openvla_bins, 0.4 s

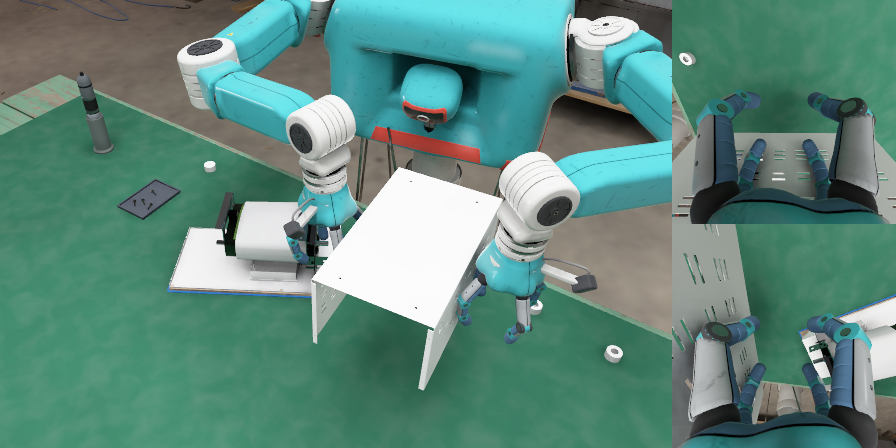R -8 40 928, 6 77 63, -28 -60 75, 70, tips 0 -42 124, 41 0 123, 0 41 123, -42 0 123. L 218 120 839, -5 73 68, 29 66 -69, 69, tips 0 42 123, 41 0 123, 0 -40 123, -42 0 123. Base. Camera 848, 0 -75 -66

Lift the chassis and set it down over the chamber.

104 100 161 128 119 120 145 128 129 127 128 128 128 128 128 128 128 128 127 109 93 168 128 119 120 152 128 128 128 128 128 128 128 127 128 128 128 128 128 128 128
